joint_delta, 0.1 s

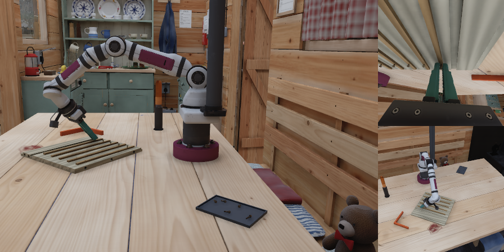R joints 7 65 65 -54 97 118, 392 -147 798, -50 -35 -79, 59 -81 -2, 6. Camera 188 1221 1149, -13 -97 -22, -99 12 2

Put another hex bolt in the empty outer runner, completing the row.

R500500500500500500515
